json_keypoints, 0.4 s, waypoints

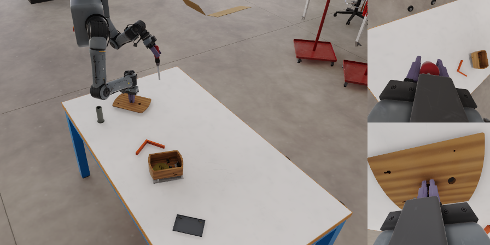R 208 -81 792, 0 0 -100, 83 -56 0, 7. L 403 -90 1145, 50 -37 -78, -36 -91 20, 39. Base. Camera 15 -2104 2277, 21 74 -64, 97 -25 3
{"right": {"points": [208.3, -80.6, 911.7, 197.0, -72.9, 791.7, 219.8, -88.3, 791.7]}, "left": {"points": [342.5, -45.5, 1238.4, 392.1, -117.0, 1150.5, 413.5, -62.9, 1138.6]}, "base": [0.0, 0.0, 0.000]}

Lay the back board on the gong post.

{"right": {"points": [208.7, -86.2, 1030.9, 201.3, -81.6, 910.8, 217.7, -93.1, 911.0]}, "left": {"points": [342.3, -45.1, 1239.0, 399.0, -98.8, 1147.3, 406.4, -80.3, 1143.2]}, "base": [0.0, -0.1, 0.000]}
